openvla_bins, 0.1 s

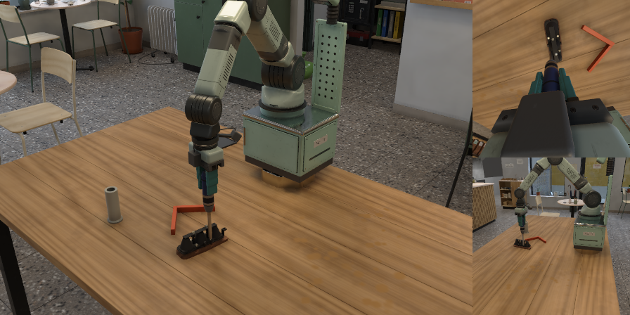R -77 79 1380, 2 89 45, -60 -35 72, 31. Camera 883, -1 -89 -45

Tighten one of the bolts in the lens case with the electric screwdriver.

128 128 128 128 128 128 0
